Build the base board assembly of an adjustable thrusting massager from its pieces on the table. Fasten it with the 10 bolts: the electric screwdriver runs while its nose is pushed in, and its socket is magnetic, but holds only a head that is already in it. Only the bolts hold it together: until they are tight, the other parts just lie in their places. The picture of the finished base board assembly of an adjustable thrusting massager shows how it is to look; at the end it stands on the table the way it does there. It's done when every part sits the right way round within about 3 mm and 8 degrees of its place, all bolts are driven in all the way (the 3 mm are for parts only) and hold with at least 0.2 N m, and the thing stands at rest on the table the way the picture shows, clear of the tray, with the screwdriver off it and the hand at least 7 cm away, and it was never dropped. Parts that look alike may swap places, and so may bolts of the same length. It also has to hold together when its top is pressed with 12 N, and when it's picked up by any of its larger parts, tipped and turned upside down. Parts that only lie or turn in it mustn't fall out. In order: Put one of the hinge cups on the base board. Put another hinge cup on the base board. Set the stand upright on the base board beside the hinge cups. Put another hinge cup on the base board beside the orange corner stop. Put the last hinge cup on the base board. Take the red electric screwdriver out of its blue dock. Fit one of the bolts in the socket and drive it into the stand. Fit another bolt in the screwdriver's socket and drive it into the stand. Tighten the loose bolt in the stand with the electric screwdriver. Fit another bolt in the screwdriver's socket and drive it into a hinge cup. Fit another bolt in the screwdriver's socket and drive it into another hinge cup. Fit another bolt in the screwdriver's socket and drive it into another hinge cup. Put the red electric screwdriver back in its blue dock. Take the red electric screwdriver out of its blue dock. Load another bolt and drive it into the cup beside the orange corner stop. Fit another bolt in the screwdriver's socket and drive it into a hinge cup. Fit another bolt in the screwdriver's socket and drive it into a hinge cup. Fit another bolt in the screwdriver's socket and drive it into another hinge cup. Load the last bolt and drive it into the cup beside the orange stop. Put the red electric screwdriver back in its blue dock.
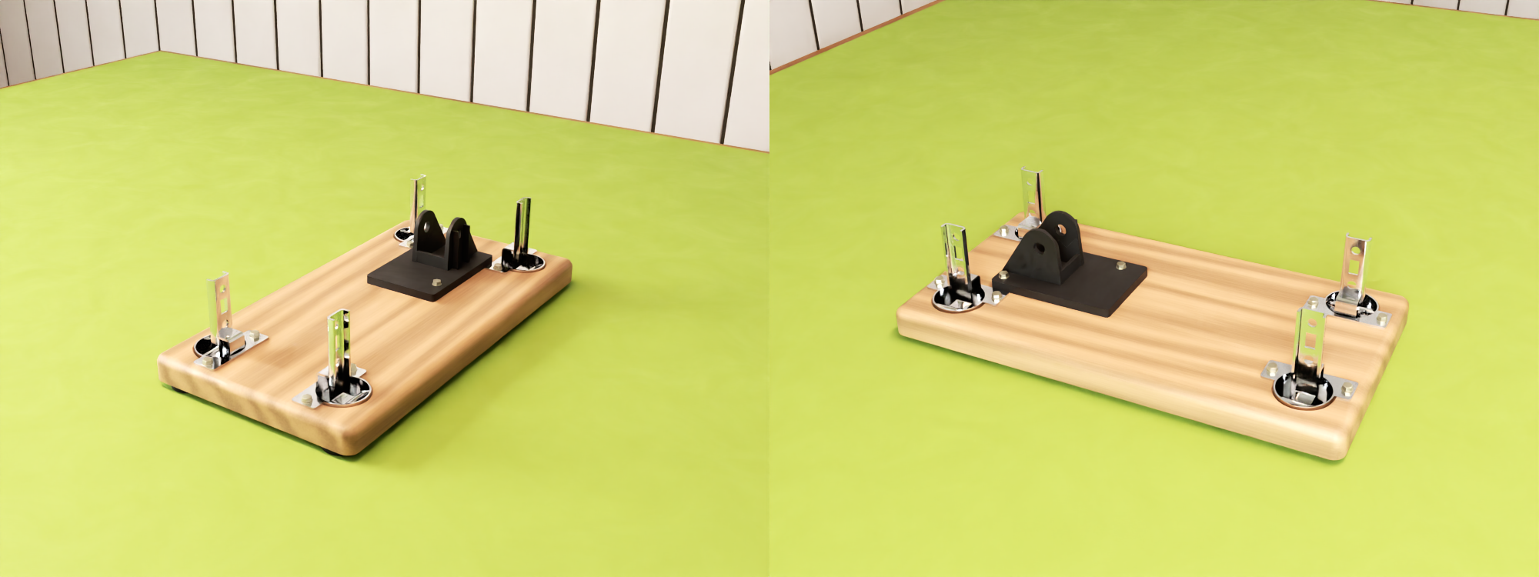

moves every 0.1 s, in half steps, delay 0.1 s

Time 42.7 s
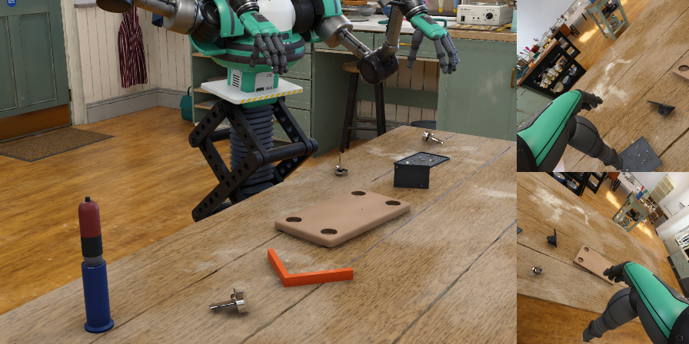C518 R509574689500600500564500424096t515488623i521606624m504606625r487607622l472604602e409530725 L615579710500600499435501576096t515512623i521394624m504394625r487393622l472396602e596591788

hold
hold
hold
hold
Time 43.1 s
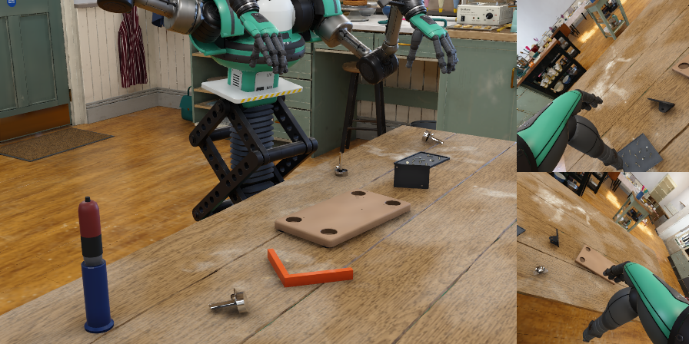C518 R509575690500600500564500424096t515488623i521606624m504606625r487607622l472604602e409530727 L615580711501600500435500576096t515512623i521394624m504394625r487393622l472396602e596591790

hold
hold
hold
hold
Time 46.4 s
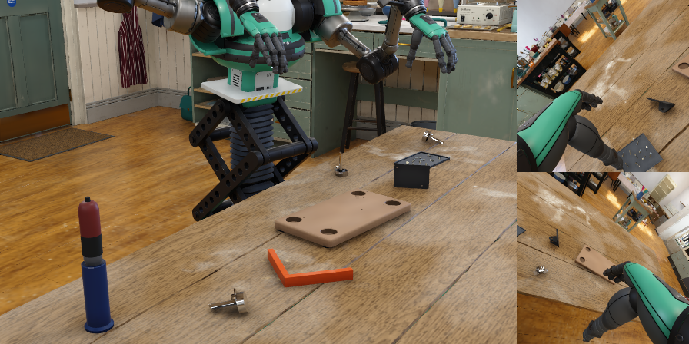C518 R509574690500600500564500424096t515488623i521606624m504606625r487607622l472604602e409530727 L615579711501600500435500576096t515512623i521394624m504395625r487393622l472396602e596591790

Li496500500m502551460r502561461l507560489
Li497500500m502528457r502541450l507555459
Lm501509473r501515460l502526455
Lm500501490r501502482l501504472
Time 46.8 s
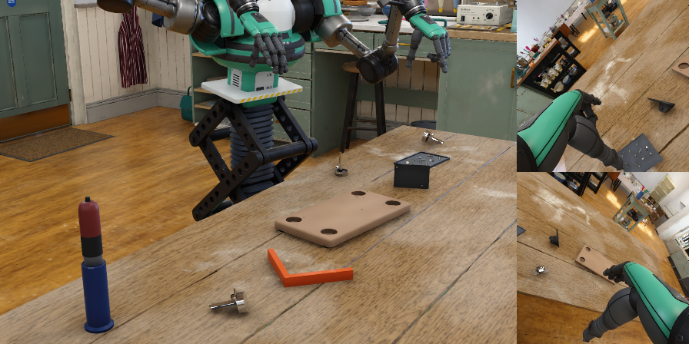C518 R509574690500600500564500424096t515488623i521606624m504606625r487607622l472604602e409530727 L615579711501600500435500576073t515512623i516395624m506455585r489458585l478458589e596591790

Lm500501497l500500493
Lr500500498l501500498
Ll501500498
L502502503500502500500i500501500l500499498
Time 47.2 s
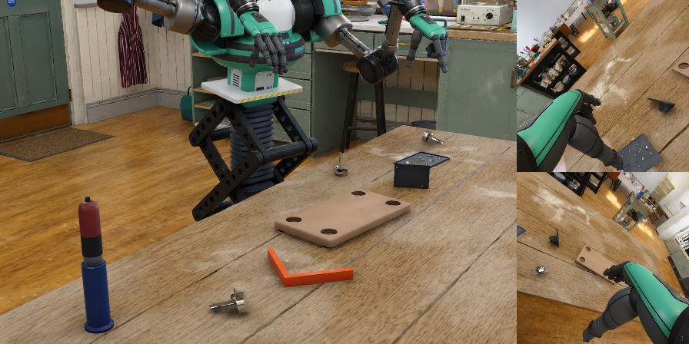C518 R509574690500600500564500424096t515488623i521606624m504606625r487607622l472604602e409530727 L615579711501600500435500576071t515512623i515396624m506457574r490460567l479462562e596591790

L506510515500508500500t500495502i500505502m500500499r500500499l500499498e517506522
L515518531500516500500t500487503i500512503m500500497r500500497l500500498e533512546
L525530548499526503500t500473504i500524503m500500497l501500497e544518569
L529540559500532504500t501473503i501526502m500500497r500500497
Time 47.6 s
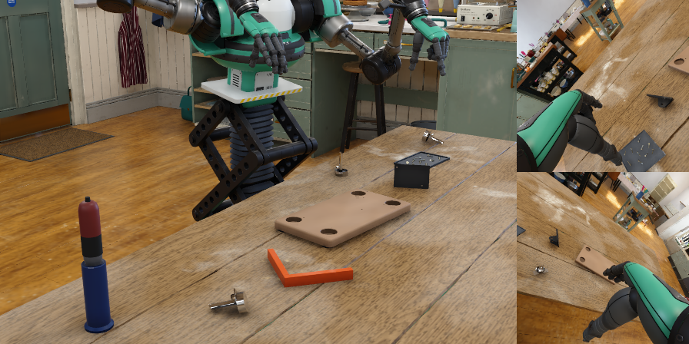C518 R509575690500600500564500424096t515488623i521606624m504606625r487607622l472604602e409530727 L617582716501600500442501581057t515504625i515406627m506457572r490460564l479461559e599592794

L531544567500536504500t501469500i502530498m500500497r500500497l501499497
L532544569500536504500t501481498i501518497m500500497r500500497e516532581
L534546568499536503500t499512497i498485498m500501503r500500502l500500502
L534546568499536503500t499500498i498493500m500500505r500501503l500501503
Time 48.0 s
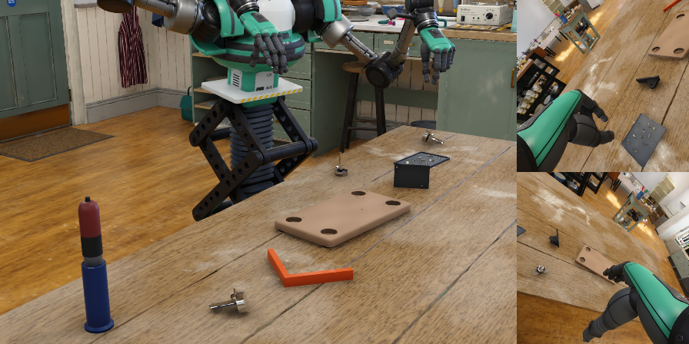C518 R509574690500600500564500424096t515488623i521606624m504606625r487607622l472604602e409530727 L623592730498600500465499593008t516471626i517438626m506457569r490460561l479460555e605599811

L534546568500536504500t499496498i499502499m500499505r500501503
L536544567500536504500t500497499i500504499m500499502r500500502l500500502
L534546568500536504500t500508499i500494499
L531546567499536503500t500502500i500499500r500499501
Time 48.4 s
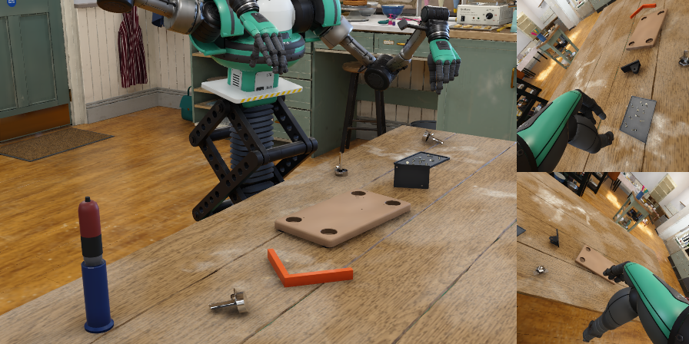C518 R509574690500600500564500424096t515488623i521606624m504606625r487607622l472604602e409530727 L631601744496600501491499600016t515475625i515431626m506456574r490460565l479461559e606603826

L531546567499536503500t500504500i500497500
L533546566502536503500i500498500
L534546568502536503500t500503500
L534548568501536502500t500497500i500503500
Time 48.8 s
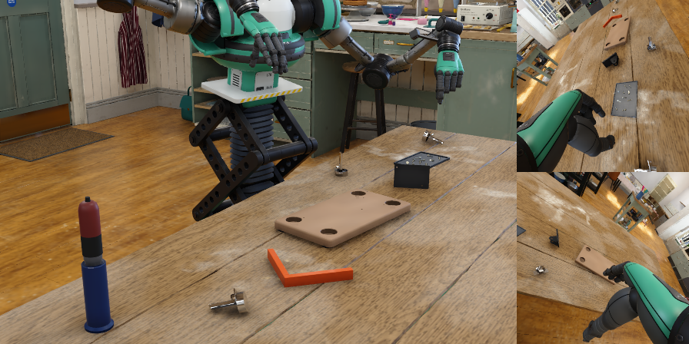C518 R509574690500600500564500424096t515488623i521606624m504606625r487607622l472604602e409530727 L637612758494600502517499598024t515480625i515426626m506456574r490460566l479461560e606605838

L533546566499536503500t501490498i501510498m500500499r500500499l500500499
L531546563500534504500t502481496i502519496m500500497r500500497l501500497
L525554552501530502500t502472491i503526491m500500497
L519558538501522502500t503472489i504526489m500500497r500500497l501500497
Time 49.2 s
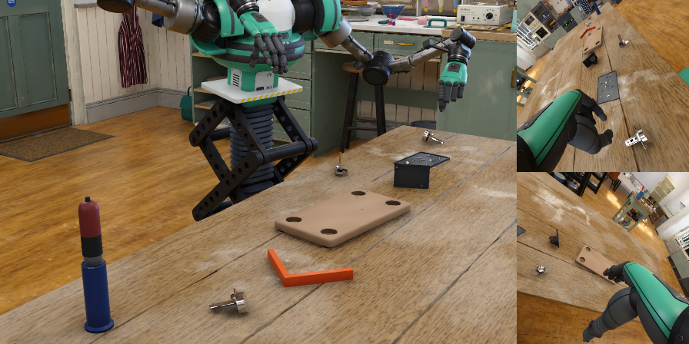C518 R509574690500600500564500424096t515488623i521606624m504606625r487607622l472604602e409530727 L644622772493600503542500591002t516466622i517441623m506456572r490460564l479461558e606603845

L511552519t499514504i498486504m500500502r500500502l500500502
L504540507502504499500i498484505m500500502r500500502l500500502
L500522500m500500502r500500502
L499506498t499506501m500500502r500500502l500500501
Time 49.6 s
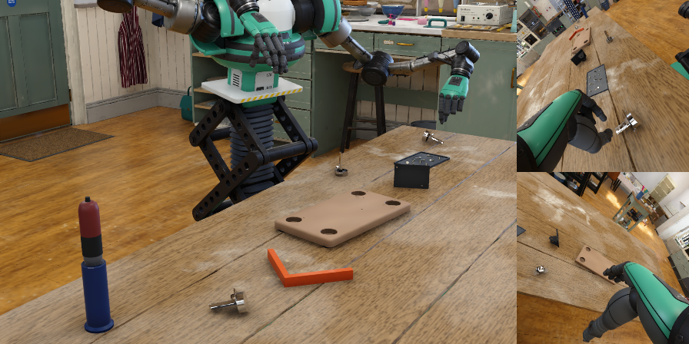C518 R509574690500600500564500424096t515488623i521606624m504606625r487607622l472604602e409530727 L646632776493600505549499587011t516471624i516435625m506456573r490460564l479461558e605604847

Ll500500501
hold
hold
hold
hold
L500500500
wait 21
R502502499502502499500
R502504496506506494500e499514494
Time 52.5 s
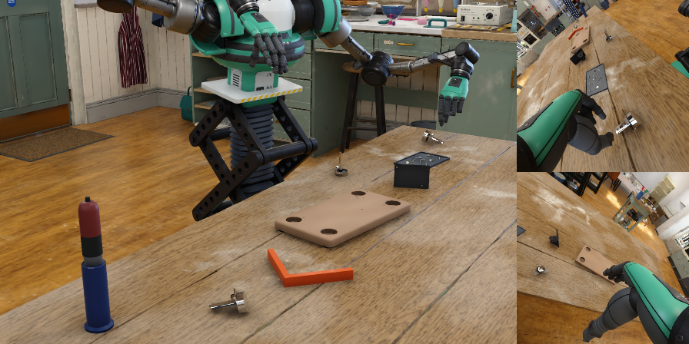C518 R509574690500600500564500424096t515488623i521606624m504606625r487607622l472604602e409530727 L646632776493600505549499587015t515474624i515432625m506457574r490460566l479461559e605604847

R504508495510510490500e498528488
R508514493514512488500e499538482
R514520492519516485500e504544475
R522526494523518484500e509554467
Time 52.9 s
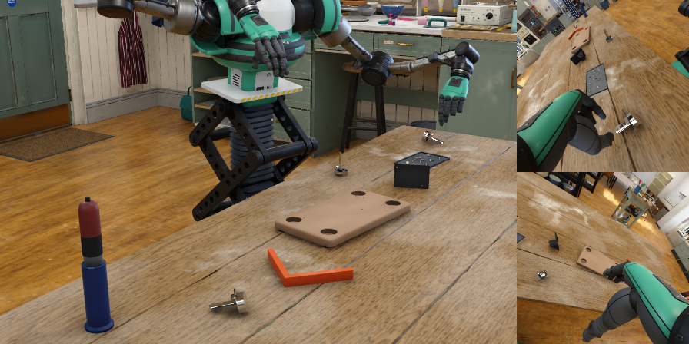C518 R510576689507600507560501420096t515488623i521606624m504606625r487607622l472604602e409535725 L646632776493600505549499587015t515474624i515432625m506457574r490460566l479461559e605604847

R532528496527518482500e515560462
R542536501531518485500
R553540509532518487500
R563548517532518491500
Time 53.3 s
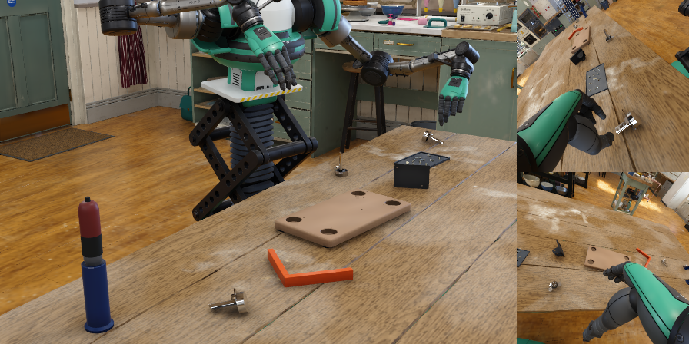C518 R517582689521595524549512414096t515488623i521606624m504606625r487607622l472604602e412547717 L646632776493600505549499587015t515474624i515432625m506457574r490460566l479461559e605603847

R574546525529516495500e561560442
R582548534528512500500e575546441
R585548541524510505500e586528442
R583550549519510512500e596516446
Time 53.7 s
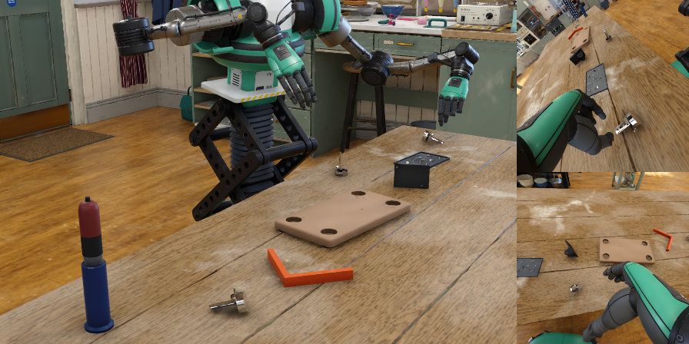C518 R533592695528586542540530413096t515488623i521606624m504606625r487607622l472604602e425558705 L646632776493600505549499587015t515474624i515432625m506457574r490460566l479461559e605604846

R577550551510510517500e601502452
R570548550502510520500e604486460
R560550544494510522500e604474469
R548544532486510524500e602462477
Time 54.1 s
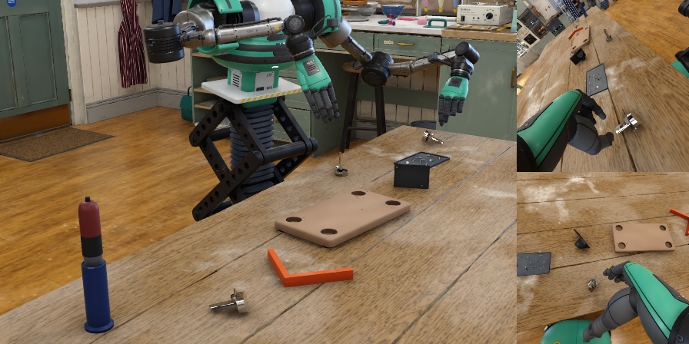C518 R549603705521585548530542414096t515488623i521606624m504606625r487607622l472604602e446559694 L646632776493600505549499587015t515474624i515432625m506457574r490460566l479461559e605604847

R538542518479510524500e596454487
R526538506473512522500e589450495
R519528494469514518500e580446503
R511522482468514516500e569450509
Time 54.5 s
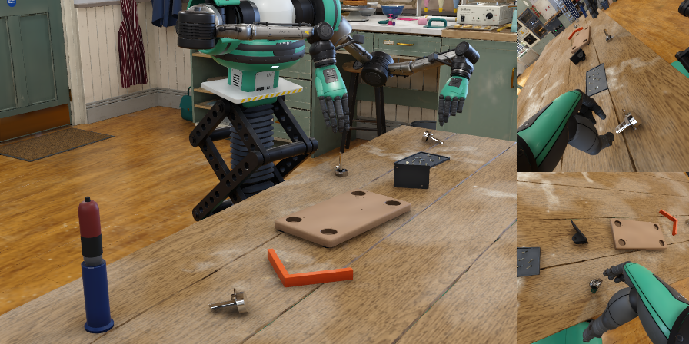C518 R557612709509593535516533407096t515488623i521606624m504606625r487607622l472604602e467550691 L646632776493600505549499587015t515474624i515432625m506457574r490460566l479461559e605604847

R507512475467512512500e558450513
R502506471471510510500e549454514
R500504472474508508500e540464514 Le502506503
R501498474480506505500e529474511
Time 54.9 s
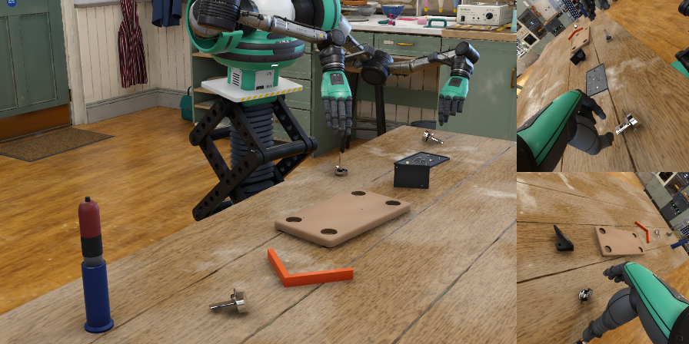C518 R559616703502599512505512401096t515488623i521606624m504606625r487607622l472604602e480540694 L646632776493600505549499587015t515474624i515432625m506457574r490460566l479461559e605604846

R503488480485504502500 Le499488503
R496504493492502502500
hold
hold
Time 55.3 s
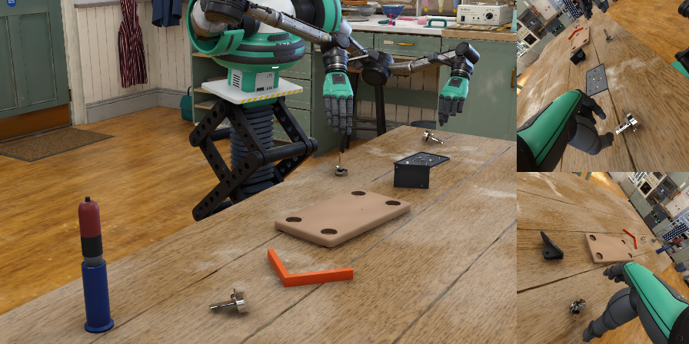C518 R559615699500600500501500400096t515488623i521606624m504606625r487607622l472604602e484535696 L646632776493600505549499587015t515474624i515432625m506457574r490460566l479461559e606603847

hold
hold
hold
hold
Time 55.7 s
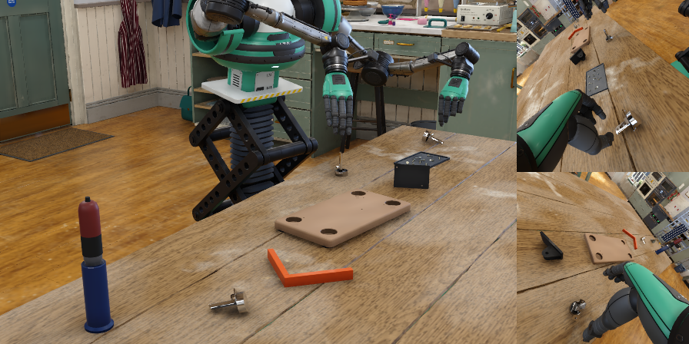C518 R559616699500600500501500400096t515488623i521606624m504606625r487607622l472604602e484535696 L646632776493600505549499587015t515474624i515432625m506457574r490460566l479461559e605604847

Ri498500500m500487500r500495501
Ri496500500m500461491r500472499l501485506
Ri495500500m501445468r501441477l505454502
Rm502456454r502443452l507438477
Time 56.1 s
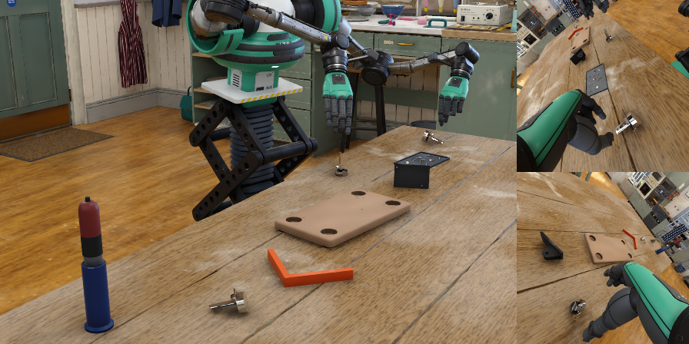C518 R559616699500600500501500400088t515488623i518605624m504576620r487585622l473593607e484535696 L646632776493600505549499587015t515474624i515432625m506457574r490460566l479461559e605604847

Ri498500500m502480462r504470449l505456453
Rl502485461
Rl501501480
Rl501501495
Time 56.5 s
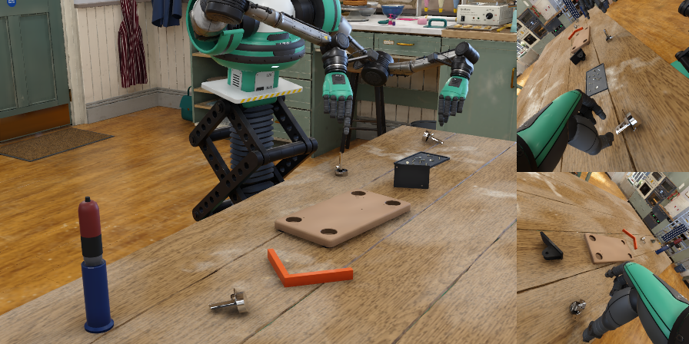C518 R559616699500600500501500400072t515488623i515605624m506544575r490540567l478539564e484535696 L646632776493600505549499587015t515474624i515432625m506457574r490460566l479461559e605604847

Rr500500499
Rt500501500i500499500l500500499
R500504500t500505501i500496501l500500499
R498510501t500505501i500495501
R498516501t500508501i500491501
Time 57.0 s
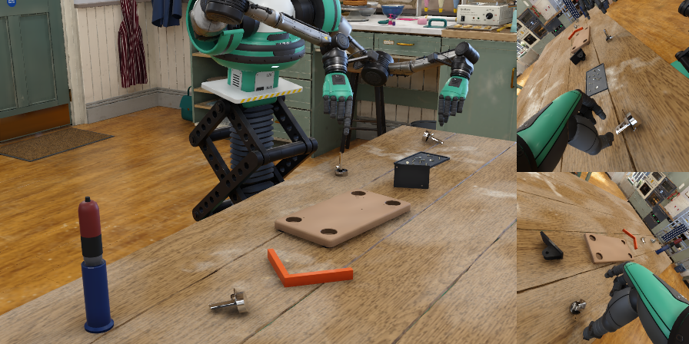C518 R559616699500600500501500400067t515491624i515603624m506544575r490540566l479539560e484535696 L646632776493600505549499587015t515474624i515432625m506457574r490460566l479461559e605604847

R500516500t500508501i500491501
R500516500t500511500i500489500
R500516500t500510500i500494500
R500518500t500510500i500492500
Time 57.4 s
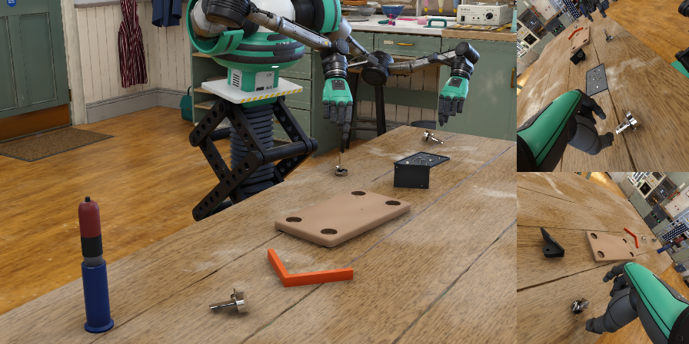C518 R559620699500600500501500400049t515503625i515590625m506544575r490540566l479539560e485537695 L646632776493600505549499587015t515474624i515432625m506457574r490460566l479461559e605604847

R500518500t500510500i500494500
R500518500500502500500t500511500i500489500
R498516501t500510500i500488500
R499516503t500509500i500488500
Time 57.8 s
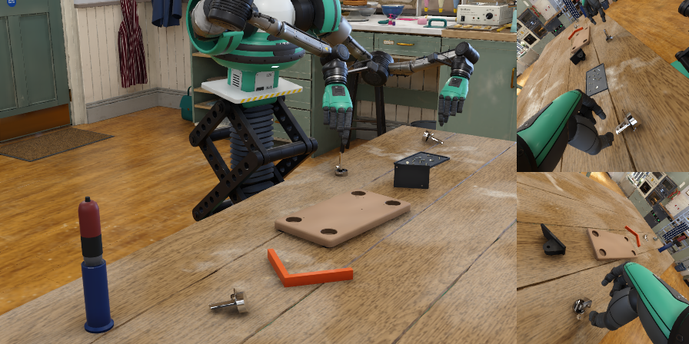C518 R559624699500600500501500400031t515515625i515579625m506544575r490540566l479539560e486539695 L646632776493600505549499587015t515474624i515432625m506457574r490460566l479461559e605604847

R499516503t500508500i500495500
R500512500t500502500i500495500
Rt500503500
Rt500506499i500492499m500500499l500500499
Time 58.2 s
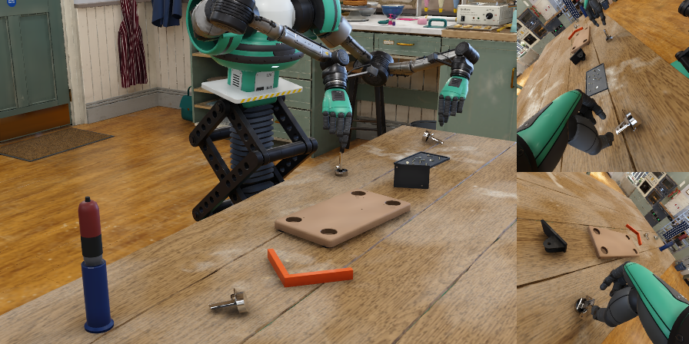C518 R559627699500600500501500400019t515523625i515570626m507544575r490540566l479539560e487541695 L646632776493600505549499587015t515474624i515432625m506457574r490460566l479461559e605604847

Rt501518495i502483495m500500497r500500497l500500497
Rt499500500i500501500m499500500r499500500l501500500
Rt500494501m500500501r500500501l500500501
hold
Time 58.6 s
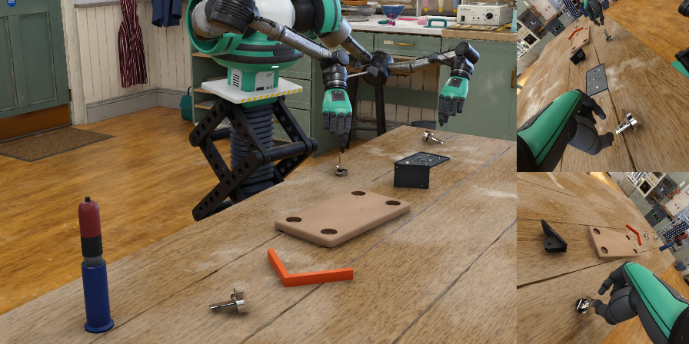C518 R559627699500600500501500400007t515531623i516562624m506544574r490540565l479539559e487541695 L646632776493600505549499587015t515474624i515432625m506457574r490460566l479461559e605604847

hold
Rt500499500i499501500
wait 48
R498500501
R498508504498494501500
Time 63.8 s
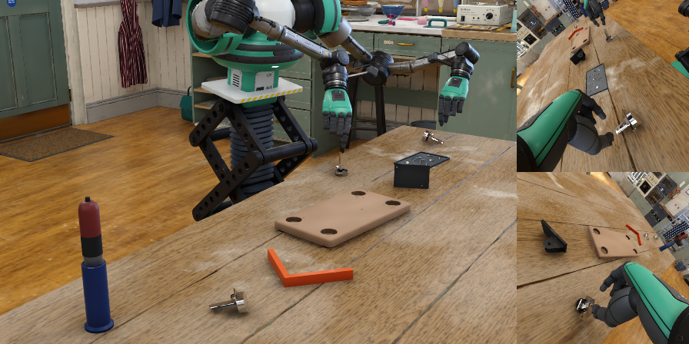C518 R559627699500600500501500400016t515525624i515568625m507544574r490540566l478539560e487541695 L646632776493600505549499587015t515474624i515432625m506457574r490460566l479461559e605604847

R495516507498490501500
R497524506500492500500e503504501
R498530504500494500500
R499530503
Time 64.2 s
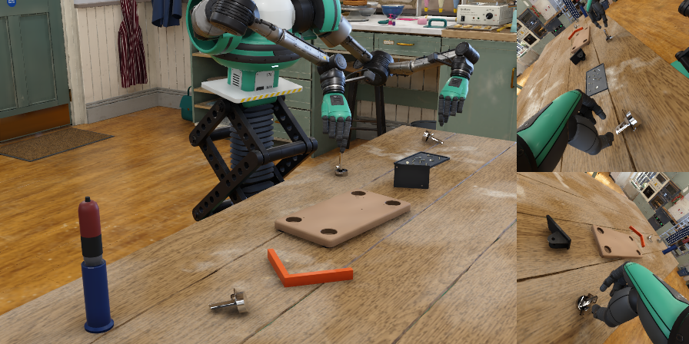C518 R558631700500600500506500400016t515525624i515568625m507544574r490540566l478539560e488542695 L646632776493600505549499587015t515474624i515432625m506457574r490460566l479461559e605603847

R498530501
R502526499
R500524500
R498514501
